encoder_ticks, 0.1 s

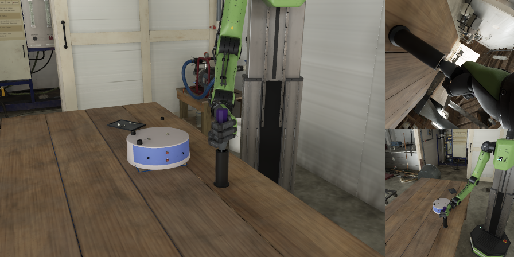R joints 15 9 52 10 -83, 644 -300 161, 74 -66 -15, 64 76 -14, 0, tips 36 65 102, 20 38 68, 5 38 67, -9 34 63. Torso joints 886. Base. Camera 1628 -306 508, -95 -3 -31, -3 100 -1
2221,2147,2645,2167,1109,0,36,65,102,20,38,68,5,38,67,-9,34,63,886,0,0,2048

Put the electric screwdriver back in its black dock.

2218,2148,2653,2159,1111,0,34,71,99,22,45,54,5,46,55,-9,43,49,886,0,0,2048
